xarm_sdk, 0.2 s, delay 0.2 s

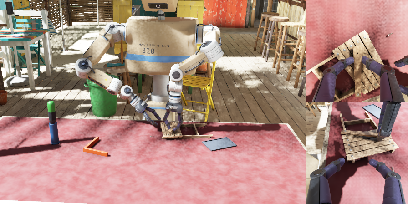R 270 7 45, 9 76 -65, 99 -12 0, 58, tips 0 -37 146, 0 37 147. L 352 101 47, 11 -4 -99, -31 -95 1, 15, tips 0 17 146, 0 -14 146. Base. Camera 1926 194 828, -92 -12 -37, -13 99 0
right.set_servo_cartesian([269.6, 7.4, 44.6, 179.8, -49.6, 83.5])
right.set_gripper_position(388)
right.move_thumb(0.0, -37.1, 146.4)
right.move_index(0.0, 37.0, 147.0)
left.set_servo_cartesian([351.9, 100.6, 46.8, 179.6, -6.9, -17.8])
left.set_gripper_position(100)
left.move_thumb(0.0, 17.4, 145.8)
left.move_index(0.0, -14.0, 145.6)
base.move(0.0, 0.0, 0.0)

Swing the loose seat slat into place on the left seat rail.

right.set_servo_cartesian([269.6, 7.4, 44.6, 179.7, -49.6, 83.6])
right.set_gripper_position(383)
right.move_thumb(0.0, -36.3, 146.3)
right.move_index(0.0, 36.9, 147.0)
left.set_servo_cartesian([354.3, 109.4, 46.3, 179.6, -6.7, -13.6])
left.set_gripper_position(1)
left.move_thumb(0.0, 13.6, 144.3)
left.move_index(0.0, -9.4, 144.4)
